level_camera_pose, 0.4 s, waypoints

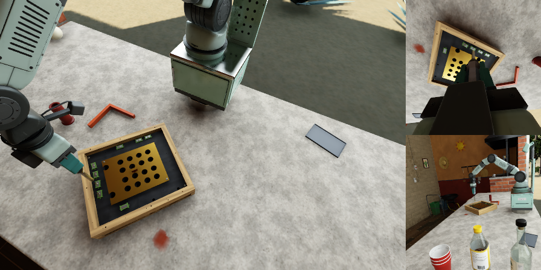R -298 435 185, 0 100 0, -88 0 47, 29. Camera 644, 5 84 54, 100 -6 0
R425609296500600500412500547029

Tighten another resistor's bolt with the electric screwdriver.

R425610296500600500412500547000
